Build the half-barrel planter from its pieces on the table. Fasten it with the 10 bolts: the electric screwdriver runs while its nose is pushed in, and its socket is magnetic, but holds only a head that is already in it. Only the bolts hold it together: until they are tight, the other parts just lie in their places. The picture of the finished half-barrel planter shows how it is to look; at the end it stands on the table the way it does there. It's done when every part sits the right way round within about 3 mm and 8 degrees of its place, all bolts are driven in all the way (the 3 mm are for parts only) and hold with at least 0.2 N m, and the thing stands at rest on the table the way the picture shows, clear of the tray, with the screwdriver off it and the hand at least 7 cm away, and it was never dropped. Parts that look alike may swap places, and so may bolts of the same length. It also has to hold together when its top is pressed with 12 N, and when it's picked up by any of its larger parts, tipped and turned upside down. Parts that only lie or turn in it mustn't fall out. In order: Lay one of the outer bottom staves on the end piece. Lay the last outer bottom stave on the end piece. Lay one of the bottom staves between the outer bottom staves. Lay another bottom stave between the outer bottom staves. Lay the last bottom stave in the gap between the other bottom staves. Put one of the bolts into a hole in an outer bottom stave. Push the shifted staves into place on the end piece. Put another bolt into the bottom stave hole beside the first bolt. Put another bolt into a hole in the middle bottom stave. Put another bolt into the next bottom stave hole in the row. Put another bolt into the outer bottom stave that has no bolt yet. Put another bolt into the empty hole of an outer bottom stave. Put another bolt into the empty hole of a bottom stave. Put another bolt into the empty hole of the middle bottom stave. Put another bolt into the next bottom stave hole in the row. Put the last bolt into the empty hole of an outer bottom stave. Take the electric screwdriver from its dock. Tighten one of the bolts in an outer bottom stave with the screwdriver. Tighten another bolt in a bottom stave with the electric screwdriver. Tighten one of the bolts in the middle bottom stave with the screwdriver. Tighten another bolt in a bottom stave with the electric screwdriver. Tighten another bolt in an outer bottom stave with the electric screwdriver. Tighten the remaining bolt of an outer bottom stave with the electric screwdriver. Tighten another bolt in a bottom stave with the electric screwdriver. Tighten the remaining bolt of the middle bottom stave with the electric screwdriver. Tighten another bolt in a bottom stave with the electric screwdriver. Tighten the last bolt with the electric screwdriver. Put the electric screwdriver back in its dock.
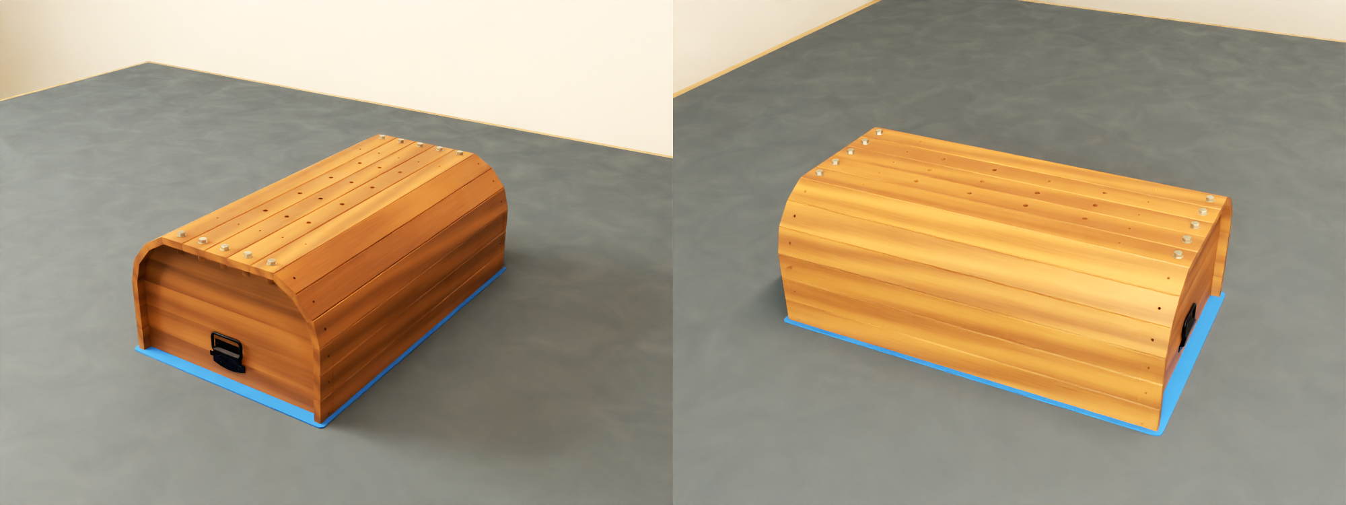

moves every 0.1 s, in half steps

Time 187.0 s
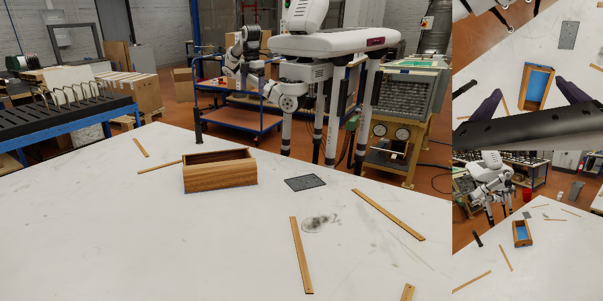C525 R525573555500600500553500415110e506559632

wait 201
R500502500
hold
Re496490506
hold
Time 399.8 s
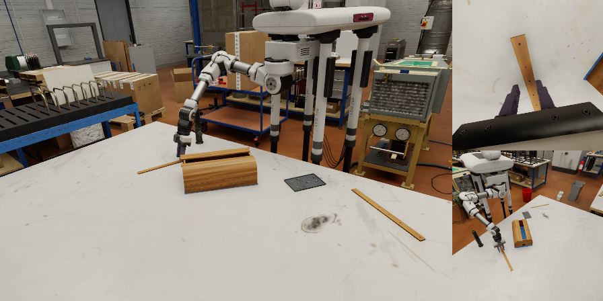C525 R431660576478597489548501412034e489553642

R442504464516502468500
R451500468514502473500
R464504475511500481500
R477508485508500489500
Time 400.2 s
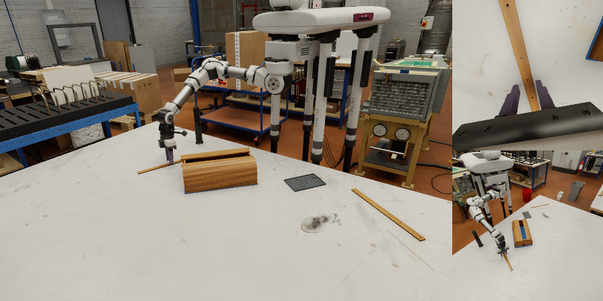C525 R420661569497600499548500412034e478559627

R489514492504500494500
R495516498
R498514501
R500510500
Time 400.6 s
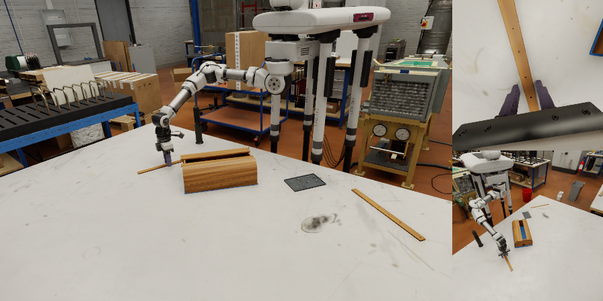C525 R419664568500600500548500412034e476562623

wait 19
R500502500
R500498500
hold
R500496500
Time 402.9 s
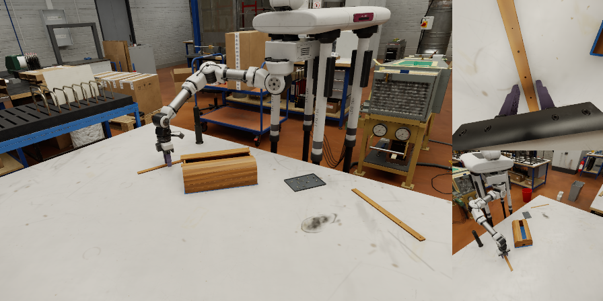C525 R419664568500600500548500412034e476562623

R500496500500500500496
hold
hold
R498500501500500500496
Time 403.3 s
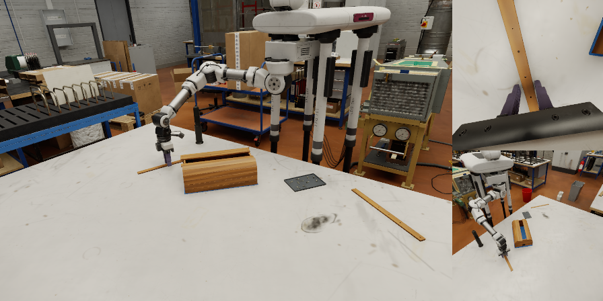C525 R419663568500600500548500412027e476562624

R500500500500500500496
R500502500500500500496
R500500500500500500496
R500500500500500500496
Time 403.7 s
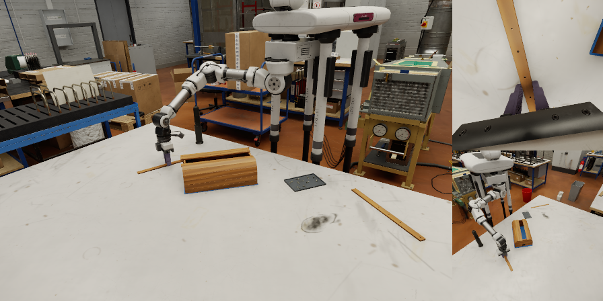C525 R419663568500600500548500412021e476562624

R500500500500500500496
hold
R500500500500500500496
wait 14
R500486500
R500470500
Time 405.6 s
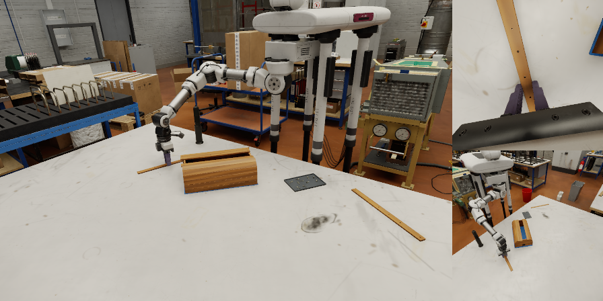C525 R419662568500600500548500412021e476562624

R500444500
R501426502
R501408502
R501400502
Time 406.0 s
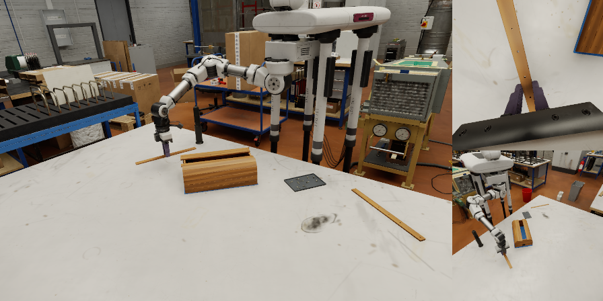C525 R419648568500600500548500412021e479553626

R500404500
R500414500e514474511
R500434500
R498452501e508492507
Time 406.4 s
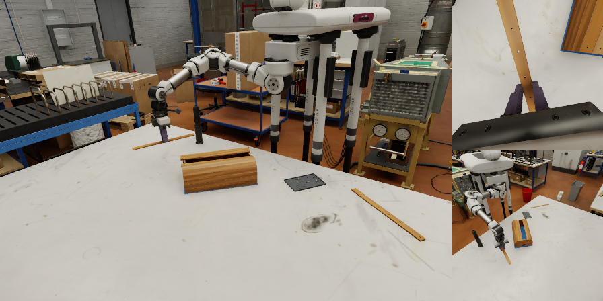C525 R419630569500600500548500412021e482546628

R499468498
R499482498e500506504
R500490500e499514507
R500496500e497518508
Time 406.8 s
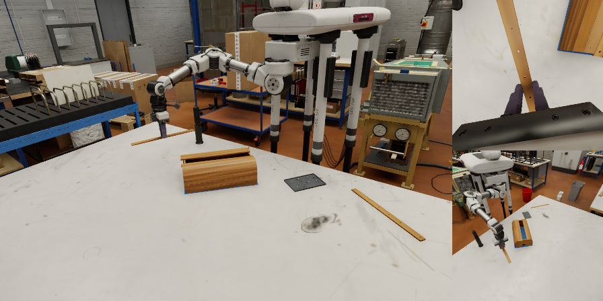C525 R419626568500600500548500412021e482547629

R500498500
hold
hold
hold
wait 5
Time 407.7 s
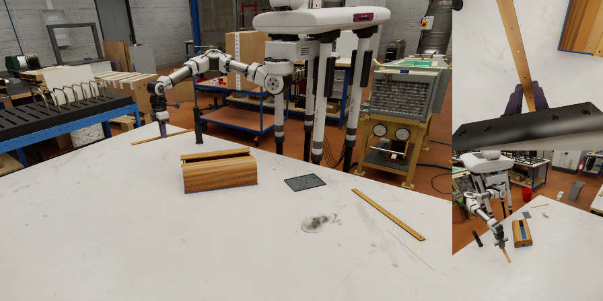C525 R419625568500600500548500412021e482548630

B499504500
B496511500
B494519500
B491525500
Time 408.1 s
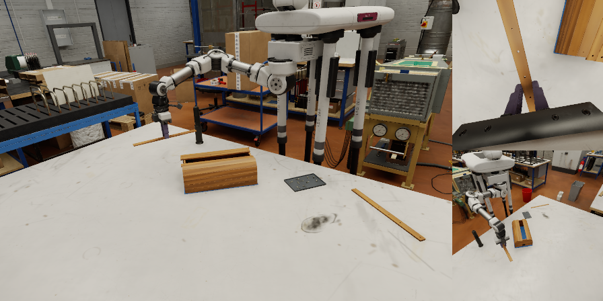C525 R423625565500600500548500412021e485548627

B490531500
B488536500
B487540500
B486541500
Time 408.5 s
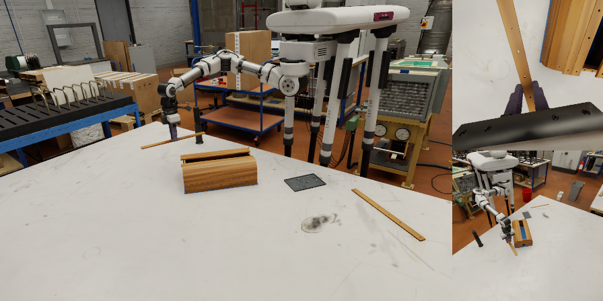C525 R435625555500600500548500412021e497548618

B486542500
B486541500
B487540500
B488536500
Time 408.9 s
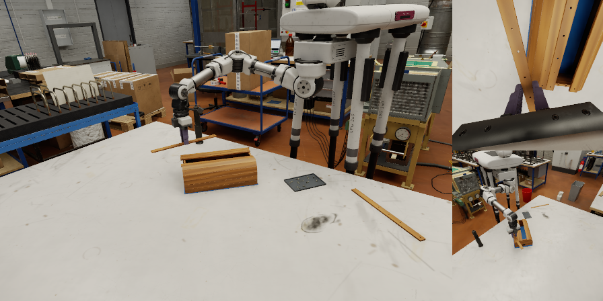C525 R449625543500600500548500412021e511548606

B489531500
B491525500
B494519500
B496512500
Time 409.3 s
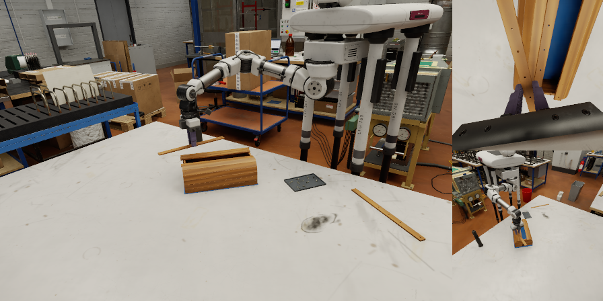C525 R457625537500600500548500412021e520548599

hold
hold
hold
hold
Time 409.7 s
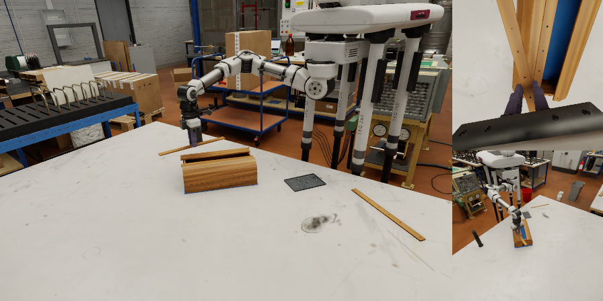C525 R457625537500600500548500412021e521548598

hold
hold
hold
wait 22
R504500500
